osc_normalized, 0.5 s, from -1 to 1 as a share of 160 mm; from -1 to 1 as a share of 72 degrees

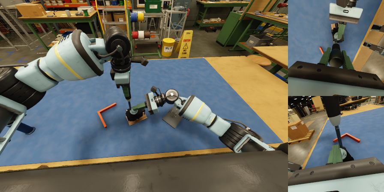R 470 24 887, -9 95 -29, 100 9 0, 0. L 483 52 1018, 1 0 -100, -100 0 -1, 35. Base. Head -4 50. Camera 173 -6 1342, 64 -5 -76, -7 -100 0

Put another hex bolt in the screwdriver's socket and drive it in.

[0.000, 0.000, 0.000, 0.000, 0.000, 0.000, 1.00, -0.005, -0.003, 0.045, 0.000, 0.000, 0.000, 1.00, 0.000, 0.000, 0.000, 0.000, 0.000]
